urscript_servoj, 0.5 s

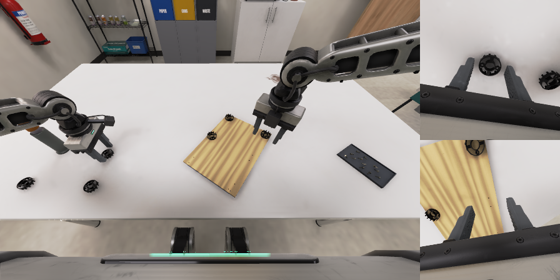R joints 116 41 -127 114 -79 66 99, 402 -178 111, 1 0 -100, -58 -81 0, 56. L joints 81 74 -100 103 -97 72 -56, 397 383 23, 0 0 -100, -100 -7 0, 54. Torso joints 346. Base. Head 0 52. Camera 115 0 452, 62 0 -79, 0 -100 0
servoj([2.0307, 0.7239, -2.2081, 1.9865, -1.3711, 1.1502, 1.7309]) # right
rq_move(124) # right
servoj([1.4114, 1.2901, -1.7423, 1.7925, -1.6920, 1.2647, -0.9790]) # left
rq_move(130) # left
set_torso([0.346])
set_base([0.000, 0.000, 0.0000])
set_head([-0.0016, 0.9080])

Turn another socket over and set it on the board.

servoj([1.3920, 1.2823, -1.7480, 1.7778, -1.6943, 1.2390, -0.9906]) # left
set_base([0.000, 0.000, 0.0001])
set_head([-0.0003, 0.9060])
